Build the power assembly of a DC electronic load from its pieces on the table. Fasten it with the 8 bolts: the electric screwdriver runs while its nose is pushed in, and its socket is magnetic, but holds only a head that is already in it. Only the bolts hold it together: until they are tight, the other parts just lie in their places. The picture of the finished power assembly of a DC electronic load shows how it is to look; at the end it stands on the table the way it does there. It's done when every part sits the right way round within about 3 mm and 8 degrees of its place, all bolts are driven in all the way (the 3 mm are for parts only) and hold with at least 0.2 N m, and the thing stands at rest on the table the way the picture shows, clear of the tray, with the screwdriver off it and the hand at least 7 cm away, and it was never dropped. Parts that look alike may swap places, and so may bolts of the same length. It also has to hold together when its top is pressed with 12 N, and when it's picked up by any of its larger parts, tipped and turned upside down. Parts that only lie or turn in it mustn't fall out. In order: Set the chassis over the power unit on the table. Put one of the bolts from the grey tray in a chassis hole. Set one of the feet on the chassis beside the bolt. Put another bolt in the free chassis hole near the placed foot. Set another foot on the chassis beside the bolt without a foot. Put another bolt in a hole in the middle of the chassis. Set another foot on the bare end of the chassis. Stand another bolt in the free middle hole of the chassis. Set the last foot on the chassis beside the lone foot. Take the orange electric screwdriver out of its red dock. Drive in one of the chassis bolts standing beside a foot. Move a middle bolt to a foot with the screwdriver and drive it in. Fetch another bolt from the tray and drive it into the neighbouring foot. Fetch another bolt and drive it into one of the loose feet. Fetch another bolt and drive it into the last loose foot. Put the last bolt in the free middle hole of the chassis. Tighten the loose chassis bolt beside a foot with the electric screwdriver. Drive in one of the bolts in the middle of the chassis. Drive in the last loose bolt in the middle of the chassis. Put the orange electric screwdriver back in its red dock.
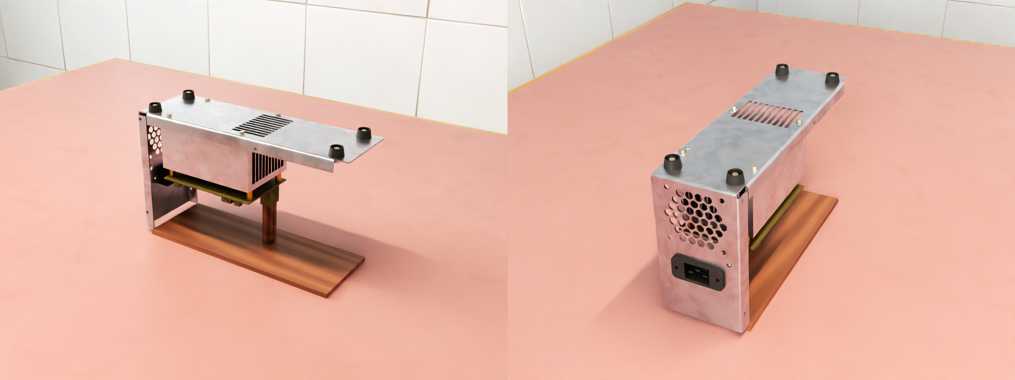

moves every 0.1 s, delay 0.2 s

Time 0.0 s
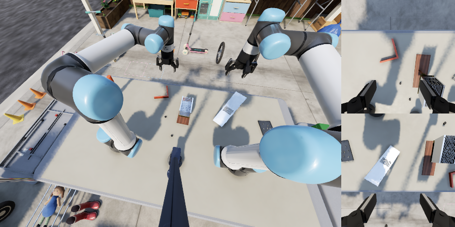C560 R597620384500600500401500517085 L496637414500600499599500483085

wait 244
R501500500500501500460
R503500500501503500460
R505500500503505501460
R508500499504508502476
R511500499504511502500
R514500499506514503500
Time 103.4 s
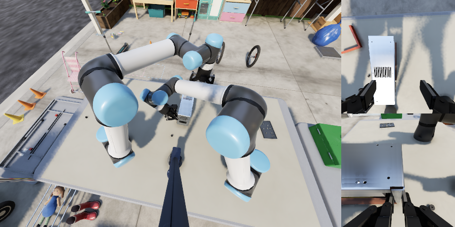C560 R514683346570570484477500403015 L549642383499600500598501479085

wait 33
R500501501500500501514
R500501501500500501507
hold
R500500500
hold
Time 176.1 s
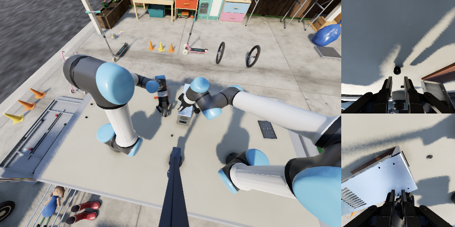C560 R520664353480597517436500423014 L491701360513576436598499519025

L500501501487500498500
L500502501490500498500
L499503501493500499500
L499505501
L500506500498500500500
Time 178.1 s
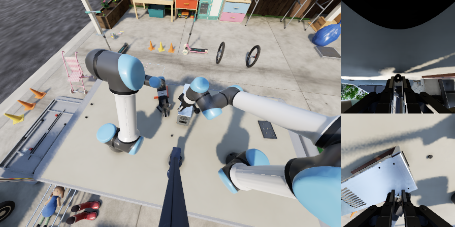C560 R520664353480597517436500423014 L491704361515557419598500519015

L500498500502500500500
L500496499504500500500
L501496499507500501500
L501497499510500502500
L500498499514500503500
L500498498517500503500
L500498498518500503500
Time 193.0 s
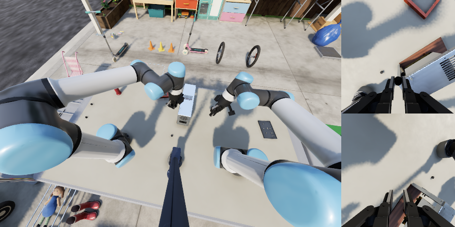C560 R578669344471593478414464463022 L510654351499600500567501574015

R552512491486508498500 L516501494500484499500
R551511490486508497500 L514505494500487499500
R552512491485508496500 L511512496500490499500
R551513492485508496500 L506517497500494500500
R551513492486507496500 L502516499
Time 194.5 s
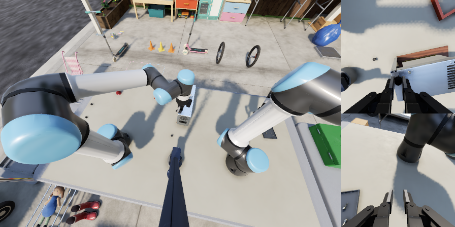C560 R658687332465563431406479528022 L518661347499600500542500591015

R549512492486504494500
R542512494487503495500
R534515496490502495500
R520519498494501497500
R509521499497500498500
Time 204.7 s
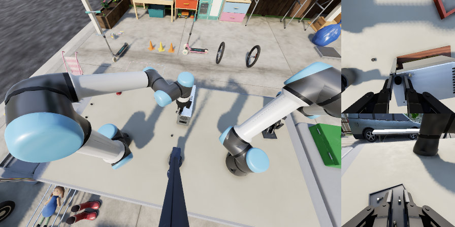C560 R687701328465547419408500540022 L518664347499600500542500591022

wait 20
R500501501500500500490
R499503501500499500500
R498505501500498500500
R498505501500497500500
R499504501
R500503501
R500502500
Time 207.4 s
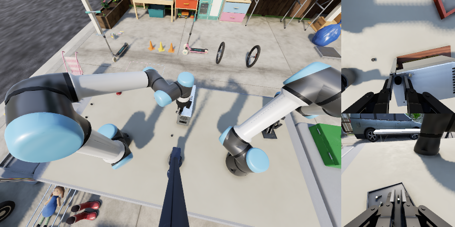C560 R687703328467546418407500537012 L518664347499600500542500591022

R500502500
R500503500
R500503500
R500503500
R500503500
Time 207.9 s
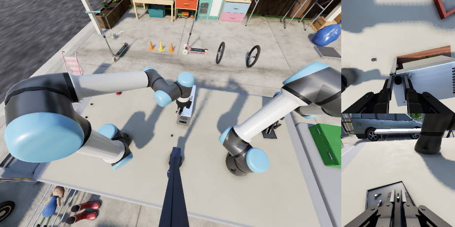C560 R687705328468547418407500537012 L518664347499600500542500591022

R500500500 L500500500
hold
hold
hold
hold
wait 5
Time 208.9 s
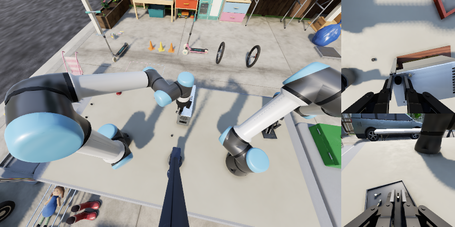C560 R687705328467546418407500537012 L518664347499600500542500591022

hold
R500501500
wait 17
R500501500500500500494
R500501500500500500494
R500501500500500500492
R500500500
hold
R500501500
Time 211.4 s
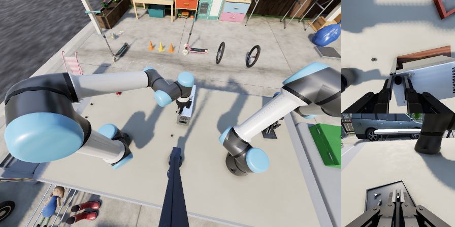C560 R687705328467546417407500537007 L518664347499600500542500591022

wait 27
L500499500
R499495500 L500494500
R499488500 L500487499500500500528
R495480501501500498500 L497483494500503500500
R489477502501501495500 L493483488500507500500
R477480504501504491500 L489489480500511500500
R466486506501506487500 L485499473500514500500
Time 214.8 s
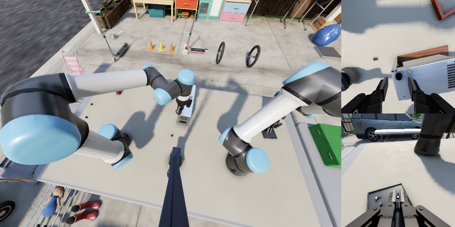C560 R686700328468547418407501537006 L518659346499600500544500590052

R458487507502507485500 L483511469500517500500
R456487508503507484500 L483522469500517500500
R456488508503508484500 L484535471499515501500
R458489507503509484500 L486543476499512500500
R457488506504510484500 L488546479500511500500
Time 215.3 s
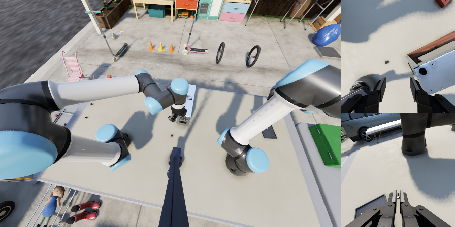C560 R667692331473557422414522546006 L510661332500600501566500575050

R458487506504509485500 L490543481500510500500
R457487505504510485500 L493538485500508500500
R456486505504511485500 L495534488500506499500
R457486506504511486500 L497529493500504499500
R458486507504511487500 L499525498
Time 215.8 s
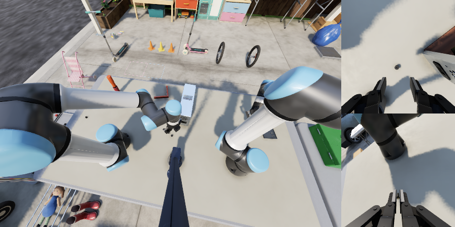C560 R644685334480569430433542561006 L504684321499600500580501560050

R458488508504511487500 L500519500
R456489508505511487500 L499514501
R456490507505511487500 L499508500
R457488507505512487500
R458487507506512488500
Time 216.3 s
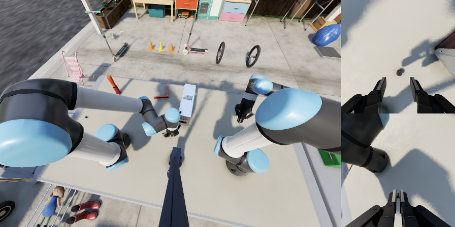C560 R618678338488579440462552577006 L503697319499600500582501558050

R458486507506512488500
R457486508506513488500
R458487508506513489500
R459488509507513490500
R457488510507513490500
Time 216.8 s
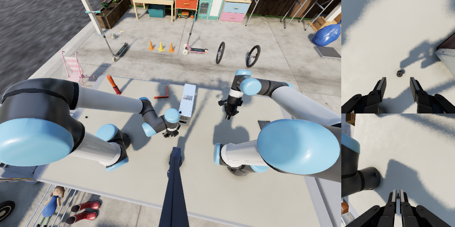C560 R595671342497587451493549587006 L503697319499600500582500558050

R458488509507513490500
R456487509507514490500
R455487508508514490500
R456489508508513491500
R456490508508513491500
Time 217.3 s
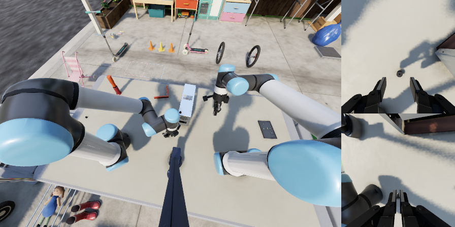C560 R574665346505592462521536591006 L503697319499600500582500558050

R457489508508514492500
R457488509508514492500
R459488509508513493500
R462488508508512493500
R467490507508511494500
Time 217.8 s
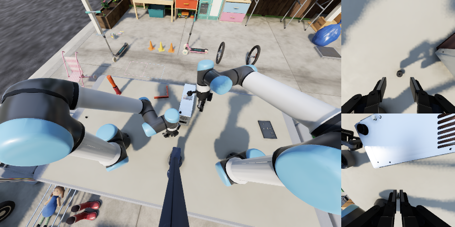C560 R550658349514596474548516586006 L503697319499600500582500558050

R476501505506508496500
R485512502504505498500
R493516501
R498513501
R500508500
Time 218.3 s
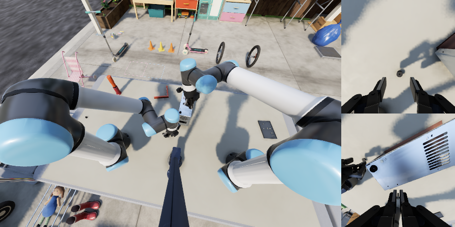C560 R535657352520597483563501578006 L503697319499600500582500558050

hold
hold
hold
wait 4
R500500500500501500500
hold
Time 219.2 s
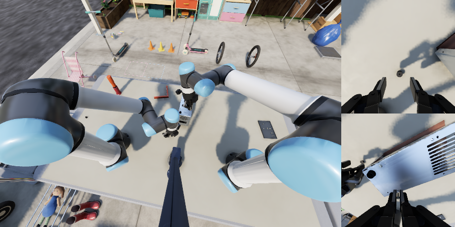C560 R534661352519597484563501577006 L503697319500600500582500558050

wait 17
R500501500
R500503500
R500504500
R500505500
R500504500
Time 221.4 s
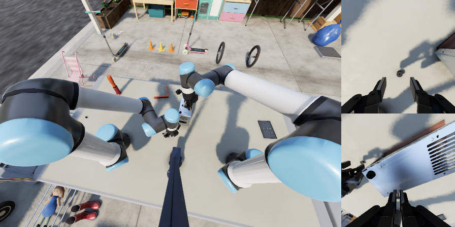C560 R534661352519597483564501577006 L503697319500600500582500558050

R500504500
R500503500
R500500500
hold
hold
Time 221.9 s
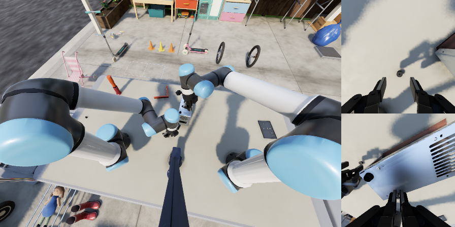C560 R534663352519597483564501577006 L503697319500600500582500558050

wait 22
R500500499
R500501499
R500501500
R500502500
hold
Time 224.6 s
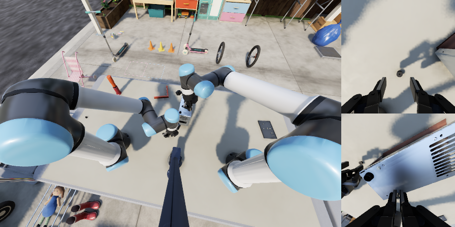C560 R534663352519597484564500577006 L503697319500600500582500558050

R499501499
R500501499
hold
R501501499
R501501499
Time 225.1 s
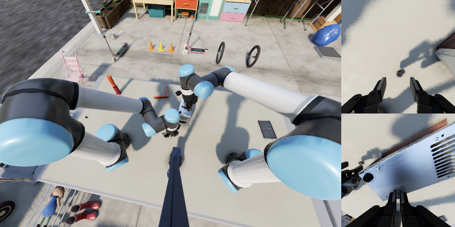C560 R534664352519597484564500577006 L503697319500600500582500558050

R502501499
R502501500
R501501501
hold
R500501501
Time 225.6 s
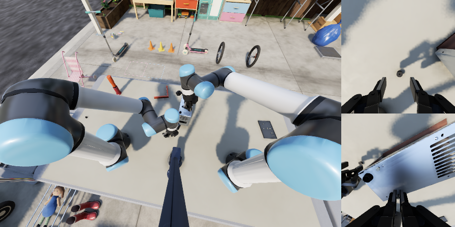C560 R534664352519597484564501577006 L503697319500600500582500558050

R499501501
R499501500
hold
R500501499
hold
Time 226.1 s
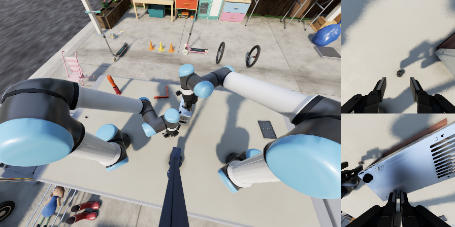C560 R534664352519597483564500577006 L503697319500600500582500558050

hold
hold
hold
hold
hold
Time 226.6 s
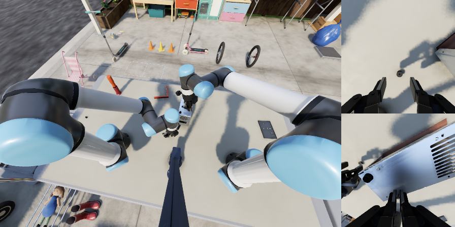C560 R534664352519597484564500577006 L503697319500600500582500558050

hold
hold
hold
hold
hold
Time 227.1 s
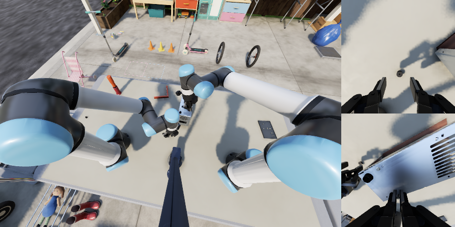C560 R534664352519597484564500577006 L503697319500600500582500558050

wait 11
R500501499500500500514
R500501499500500500508
hold
hold
R500501500
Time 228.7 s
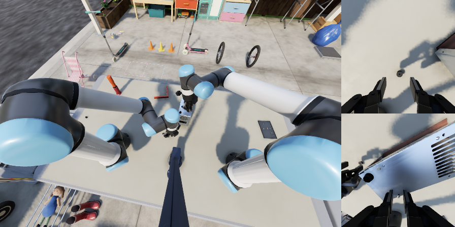C560 R534664352519597484564500577021 L503697319500600500582500558050

hold
hold
hold
hold
hold
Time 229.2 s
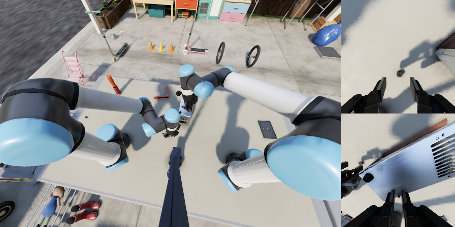C560 R534664352519597484564500577015 L503697319500600500582500558050

hold
hold
hold
hold
hold
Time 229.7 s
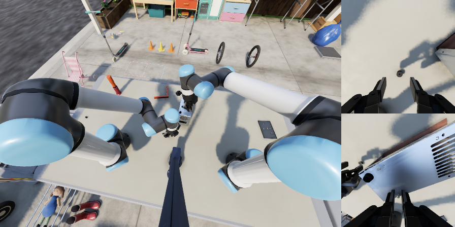C560 R534664352519597484564500577015 L503697319500600500582500558050

hold
hold
hold
hold
hold
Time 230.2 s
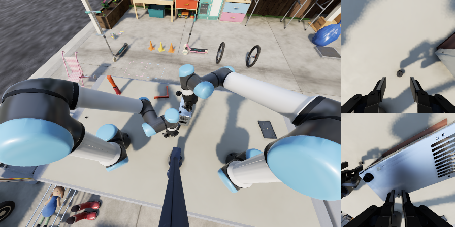C560 R534664352519597484564500577015 L503697319500600500582500558050

hold
hold
hold
hold
hold
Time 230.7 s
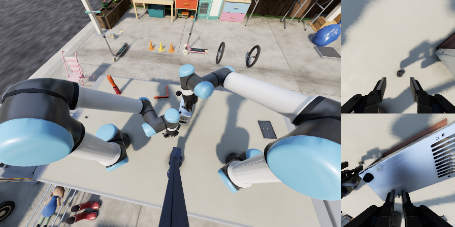C560 R534664352519597484564500577015 L503697319500600500582500558050

hold
hold
hold
hold
hold
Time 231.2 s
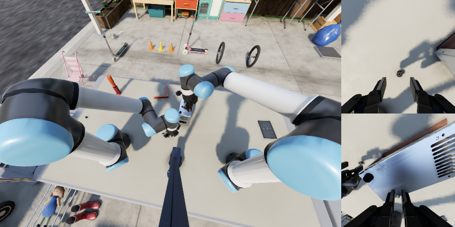C560 R534664352519597484564500577015 L503697319500600500582500558050

hold
hold
hold
hold
hold
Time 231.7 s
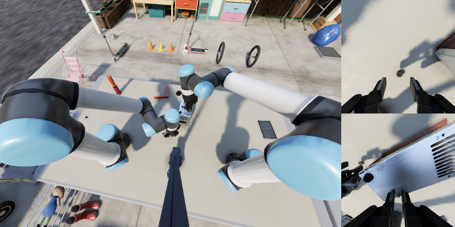C560 R534664352519597484564500577015 L503697319500600500582500558050

hold
hold
hold
hold
hold
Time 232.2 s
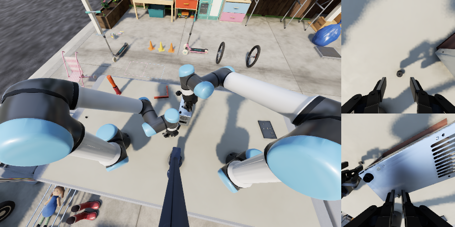C560 R534664352519597484564500577015 L503697319500600500582500558050

hold
hold
hold
hold
hold
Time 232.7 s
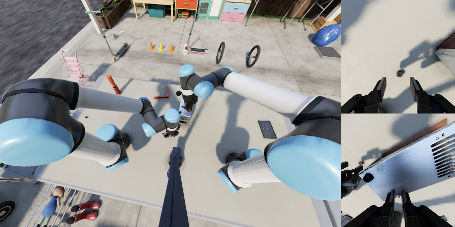C560 R534664352519597484564500577015 L503697319500600500582500558050

hold
hold
hold
hold
hold
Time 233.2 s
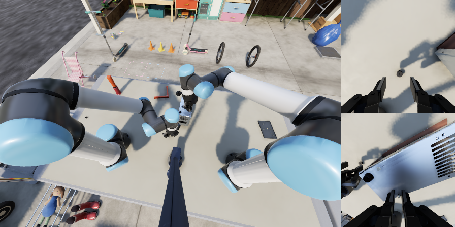C560 R534664352519597484564500577015 L503697319500600500582500558050

hold
hold
hold
hold
hold
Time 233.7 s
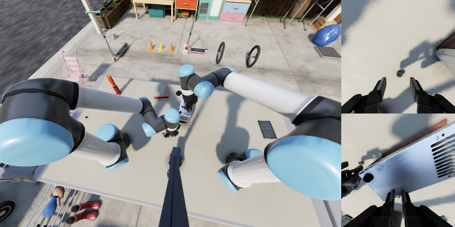C560 R534664352519597484564500577015 L503697319500600500582500558050

hold
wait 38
L500500500499500499478
L500500500498499498500
L501501500495499496500
L502502500493499494500
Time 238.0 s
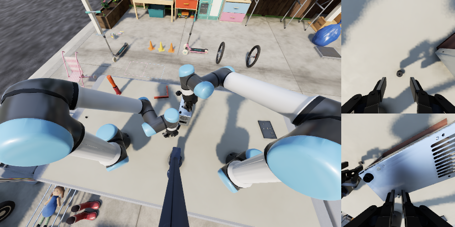C560 R534664352519597484564500577015 L503697319501600499581500558028

L501503500491498492500
L502504499489497490500
L502504499487497489497
L502503500486497488500
L501503501486496488500
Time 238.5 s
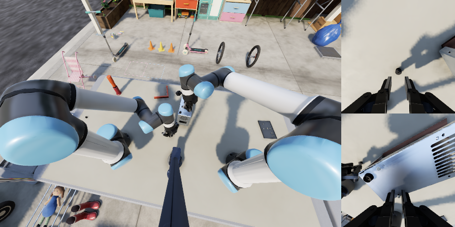C560 R534664352519597484564500577015 L504699319515598484579498561025

L500503501486496488500
L499503501486497488500
L499503502486497487500
L499503501486496488500
L499503501486497488500
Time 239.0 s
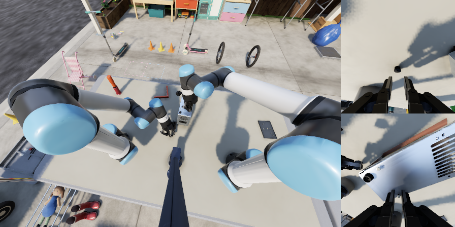C560 R534664352519597484564500577015 L504700319537584462575497567025

L499503501487497489500
L499503501488497491500
L499502501490498492500
L499501500492499494500
L500502500494499496500
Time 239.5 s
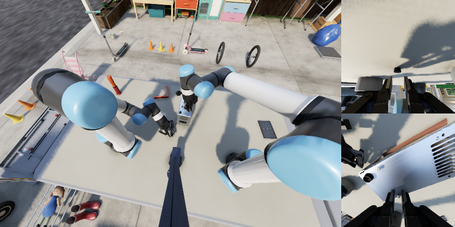C560 R534664352519597484564500577015 L504701320556564447570499572025

L500505500497500498500
L500506499499500499500
L500506499
L500505500
hold
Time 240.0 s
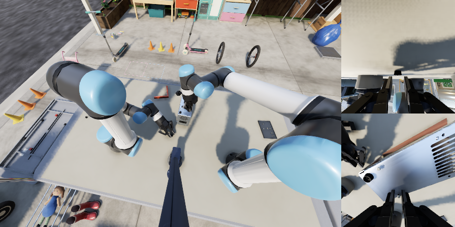C560 R534664352519597484564500577015 L504703320560556443569500572025

hold
hold
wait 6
L500500500500500500475
hold
hold
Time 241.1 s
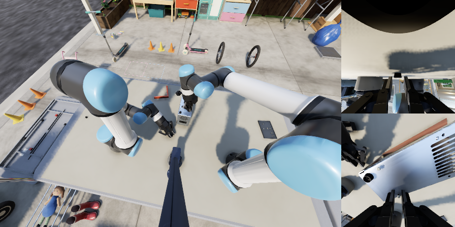C560 R534664352519597484564500577015 L504704320560556443569500573025

hold
L499499500
L499496501501501501500
L498495502504501503500
L497496503506502505500
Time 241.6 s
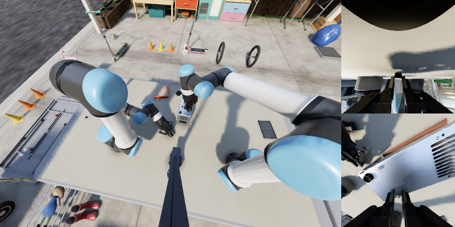C560 R534664352519597484564500577015 L504704320560556443569500572015

L496497503508503507500
L494497504511504509500
L493497506513504510500
L493497507513504511500
L494497506513505511500
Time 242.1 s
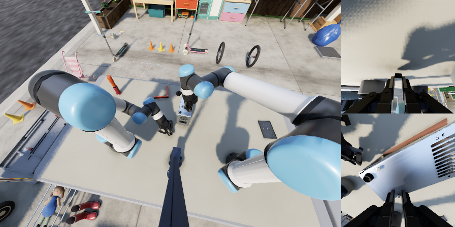C560 R534664352519597484564500577015 L501702322549571450573498569015

L494497506513506512500
L493497507514505512500
L492498507514505511500
L493500507514505510500
L493501507514505510500
